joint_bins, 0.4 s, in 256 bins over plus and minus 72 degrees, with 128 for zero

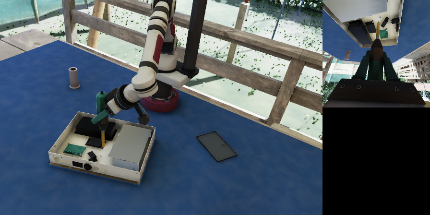R joints -24 40 85 -65 91 101, 428 30 183, 2 -65 -76, 100 4 0, 34. Camera 969 546 768, -71 -39 -58, -54 84 9

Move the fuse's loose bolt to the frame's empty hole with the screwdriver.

117 106 158 130 119 137 0
